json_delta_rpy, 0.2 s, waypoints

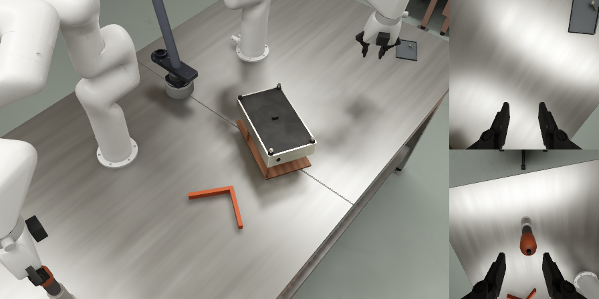R 340 -718 246, 0 0 -100, -99 16 0, 55. L 467 454 153, -9 15 -98, 85 53 0, 44. Camera 857 -725 1065, -41 46 -79, 74 67 0

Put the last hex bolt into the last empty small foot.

{"right": {"position": {"x": 0.1, "y": 0.1, "z": -0.1}}, "left": {"position": {"x": 3.3, "y": 56.9, "z": -8.0}, "rotation": {"roll": -0.4, "pitch": -0.3, "yaw": 11.0}}}
